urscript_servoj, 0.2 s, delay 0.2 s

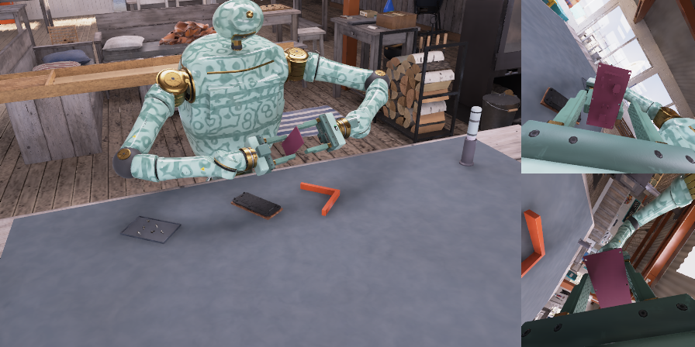R joints 64 48 -68 114 -39 34 129, 461 -10 926, 1 100 0, -71 0 70, 55. L joints 87 52 -89 110 -11 38 -72, 487 34 953, -1 -100 0, -71 1 71, 69. Torso joints 196. Base. Camera 1531 -666 1503, -78 41 -47, 49 87 -5
servoj([1.1201, 0.8391, -1.1829, 1.9911, -0.6871, 0.5956, 2.2539]) # right
rq_move(127) # right
servoj([1.5128, 0.9093, -1.5563, 1.9174, -0.1844, 0.6580, -1.2543]) # left
rq_move(96) # left
set_torso([0.196])
set_base([0.000, 0.000, 0.0000])

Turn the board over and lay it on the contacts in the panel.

servoj([1.1194, 0.8387, -1.1822, 1.9912, -0.6870, 0.5955, 2.2525]) # right
rq_move(138) # right
servoj([1.5194, 0.8388, -1.5560, 1.8948, -0.1887, 0.6194, -1.2318]) # left
rq_move(109) # left
